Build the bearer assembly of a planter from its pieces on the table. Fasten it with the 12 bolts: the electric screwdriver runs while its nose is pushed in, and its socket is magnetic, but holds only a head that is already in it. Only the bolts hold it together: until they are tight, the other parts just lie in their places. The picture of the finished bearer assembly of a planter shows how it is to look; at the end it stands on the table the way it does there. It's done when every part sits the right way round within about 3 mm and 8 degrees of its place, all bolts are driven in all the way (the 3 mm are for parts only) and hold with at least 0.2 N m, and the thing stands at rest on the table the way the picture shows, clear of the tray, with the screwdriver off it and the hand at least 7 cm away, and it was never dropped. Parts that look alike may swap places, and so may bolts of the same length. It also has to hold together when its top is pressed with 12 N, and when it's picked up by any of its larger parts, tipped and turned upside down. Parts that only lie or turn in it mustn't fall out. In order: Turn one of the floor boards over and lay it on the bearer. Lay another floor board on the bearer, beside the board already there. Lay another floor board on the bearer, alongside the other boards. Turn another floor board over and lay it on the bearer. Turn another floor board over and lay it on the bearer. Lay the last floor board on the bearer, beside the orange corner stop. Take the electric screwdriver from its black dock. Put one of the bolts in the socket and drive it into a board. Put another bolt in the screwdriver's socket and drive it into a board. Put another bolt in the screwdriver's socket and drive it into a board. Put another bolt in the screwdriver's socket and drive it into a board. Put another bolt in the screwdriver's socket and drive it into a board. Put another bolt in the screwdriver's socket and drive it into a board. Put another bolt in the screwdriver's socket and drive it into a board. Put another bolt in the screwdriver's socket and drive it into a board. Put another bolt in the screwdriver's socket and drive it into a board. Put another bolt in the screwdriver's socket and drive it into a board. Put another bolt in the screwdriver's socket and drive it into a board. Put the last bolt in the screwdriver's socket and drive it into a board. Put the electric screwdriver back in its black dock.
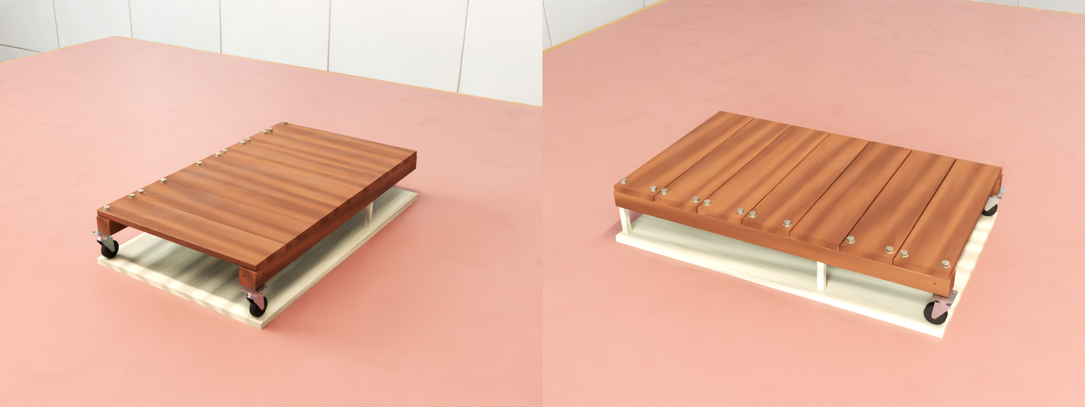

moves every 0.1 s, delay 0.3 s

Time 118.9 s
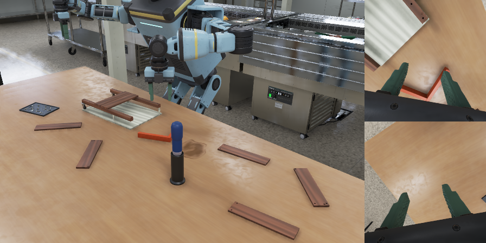C526 R344594694500600500549500413060e357571763 L479628556500600503600500498060e553569565

L537499469499480499500
L536499471499481499500
L536499472499482500500
L537499471499481500500
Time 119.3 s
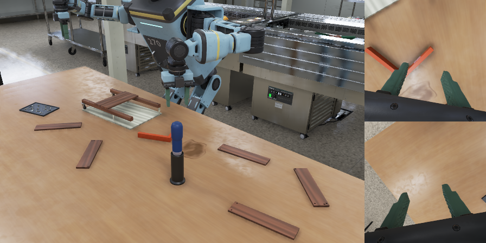C526 R344594694500600500549500413060e357571763 L496627542499600502596500528060e566571571

L537499470499481499500
L537499469499483499500
L536500468500483499500
L537501467500484500500
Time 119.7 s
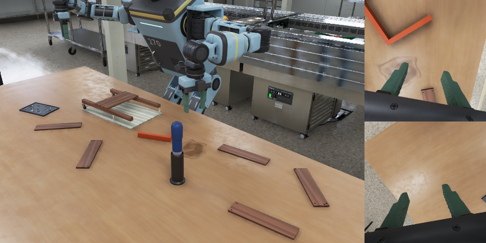C526 R344594694500600500549500413060e357571763 L512627529499600501584500554060e573571576

L538501466499485500500
L536500469499487499500
L530499474499489499500
L521499482499493499500
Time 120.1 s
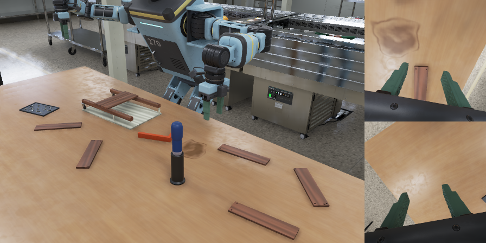C526 R344594694500600500549500413060e357571763 L528627515499600501568500574060e574571577

L513499489499496500500
L506500495
hold
L500500500500500499500
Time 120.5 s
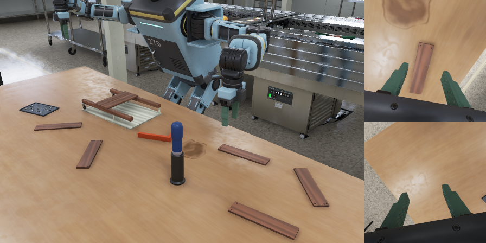C526 R344594694500600500549500413060e357571763 L540626505500600500557500582060e572571575

hold
hold
hold
hold
